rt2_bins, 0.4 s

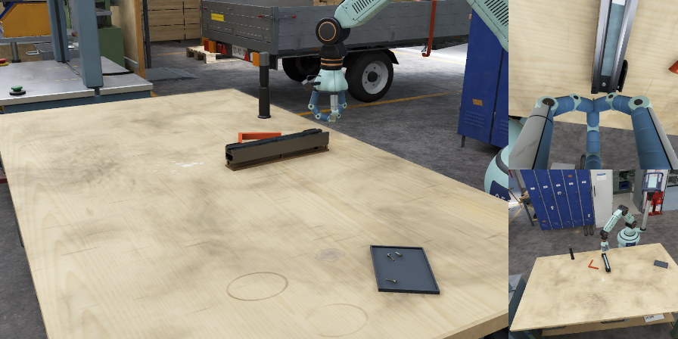R 305 -413 86, 1 -1 -100, -34 -94 0, 0, tips 0 -8 132, 8 4 132, -7 4 132. Base. Camera 1168 827 489, -42 -84 -34, -89 45 -1

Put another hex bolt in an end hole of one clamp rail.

0 135 129 123 128 128 128 255 128 128 128 128 128 128 128 128 128 128 128 128
